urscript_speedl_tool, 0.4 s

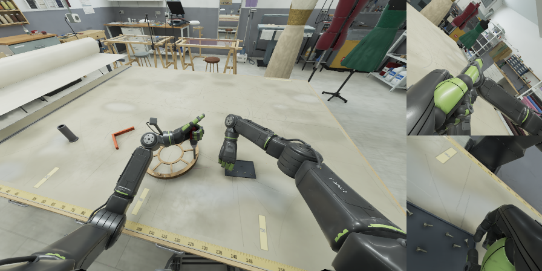R 127 581 359, -1 100 -8, -24 -8 -97, 3, tips 18 34 107, 18 60 108, 6 43 74, -10 41 66, -21 39 60. L 17 380 378, 93 3 -38, -38 4 -93, 0, tips 65 -95 79, 23 -33 65, 5 -31 66, -11 -31 67, -29 -45 75. Base. Head 0 45. Camera 1367, 0 71 70, 100 0 0

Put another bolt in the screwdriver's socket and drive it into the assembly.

speedl(in_tool([0.000, 0.000, 0.000, 0.00, 0.00, 0.00]), a=5) # right
rq_move(245) # right
set_thumb([0.000, 0.000, 0.000]) # right
set_index([0.000, 0.000, 0.000]) # right
set_middle([0.000, 0.000, 0.000]) # right
set_ring([0.000, 0.000, 0.000]) # right
set_little([0.000, 0.000, 0.000]) # right
speedl(in_tool([-0.009, 0.002, 0.002, 0.00, 0.00, 0.00]), a=5) # left
rq_move(255) # left
set_thumb([0.000, 0.000, 0.000]) # left
set_index([0.000, 0.000, 0.000]) # left
set_middle([0.000, 0.000, 0.000]) # left
set_ring([0.000, 0.000, 0.000]) # left
set_little([0.000, 0.000, 0.000]) # left
set_base([0.000, 0.000, 0.000])
set_head([0.00, 0.00])
